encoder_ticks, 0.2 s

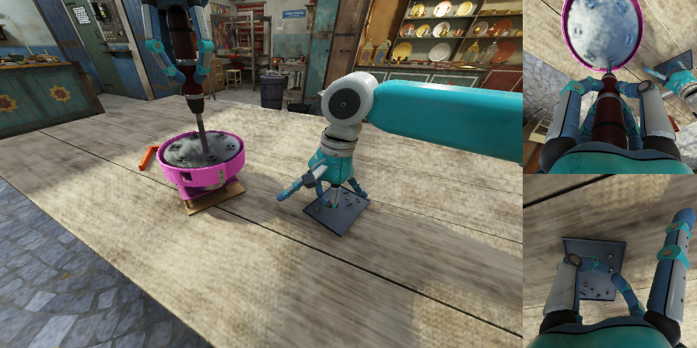R joints 53 21 -58 81 54 -91 51, 458 -87 36, 1 0 -100, 98 17 0, 9, tips 0 -11 111, 93 0 111, 0 12 111, -94 0 111. L joints 110 51 -103 99 -64 71 35, 452 157 279, -3 -1 -100, 89 -45 -2, 23, tips 0 18 122, 20 0 122, 0 -18 122, -16 0 123. Torso joints 468. Base. Head 7 37. Camera 163 11 316, 79 10 -60, 13 -99 0
2650,2287,1389,2972,2666,1008,2629,9,0,-11,111,93,0,111,0,12,111,-94,0,111,3304,2627,881,3179,1319,2854,2445,23,0,18,122,20,0,122,0,-18,122,-16,0,123,468,0,0,2048,2130,2465

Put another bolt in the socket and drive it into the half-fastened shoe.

2650,2287,1389,2973,2666,1008,2630,10,0,-11,111,96,0,108,0,11,111,-97,0,108,3301,2626,880,3182,1314,2849,2448,8,2,-4,109,-16,-3,96,9,16,98,12,-3,105,468,0,0,2048,2129,2465
